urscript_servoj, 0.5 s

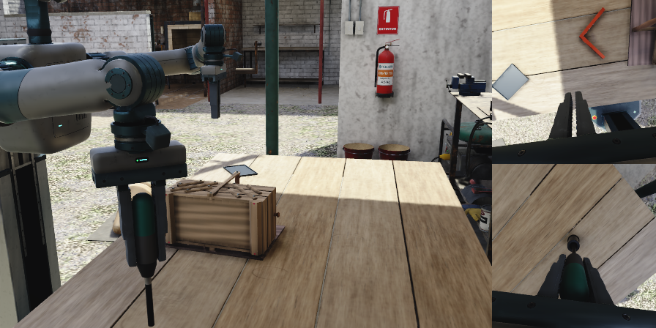R joints 95 60 -87 55 -92 97 -130, 650 -653 1002, 0 -1 -100, -81 -59 0, 33. L joints 90 61 -71 125 -78 105 -115, 468 321 1044, -1 1 -100, -1 -100 -1, 7. Torso joints 681. Base. Camera 962 -1292 1329, -23 94 -26, 97 23 -2
servoj([1.6625, 1.0415, -1.5214, 0.9677, -1.6134, 1.6954, -2.2749]) # right
rq_move(190) # right
servoj([1.5785, 1.0716, -1.2442, 2.1873, -1.3687, 1.8399, -2.0068]) # left
rq_move(241) # left
set_torso([0.681])
set_base([0.000, 0.000, 0.0000])

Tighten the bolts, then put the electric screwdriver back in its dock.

servoj([1.5266, 1.0534, -1.5204, 0.9880, -1.6034, 1.5511, -2.2646]) # right
rq_move(210) # right
rq_move(238) # left
set_base([0.000, 0.000, -0.0003])
